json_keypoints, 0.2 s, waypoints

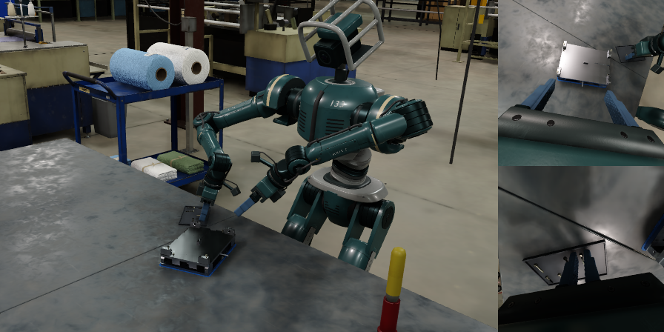R 393 -266 17, 17 -20 -97, 76 65 0, 12. L 518 60 208, 24 -62 -74, -94 -35 0, 90. Base. Camera 1496 991 816, -68 -65 -34, -70 72 3
{"right": {"points": [372.4, -242.0, 133.1, 380.4, -276.0, 17.2, 404.8, -255.2, 17.2]}, "left": {"points": [490.1, 135.4, 297.7, 466.9, 41.0, 208.4, 569.8, 79.8, 208.4]}, "base": [0.0, 0.0, 0.000]}

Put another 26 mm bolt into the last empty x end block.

{"right": {"points": [372.4, -242.0, 132.1, 385.0, -272.1, 16.2, 400.2, -259.1, 16.2]}, "left": {"points": [490.1, 135.4, 297.6, 467.0, 41.0, 208.3, 569.9, 79.8, 208.3]}}
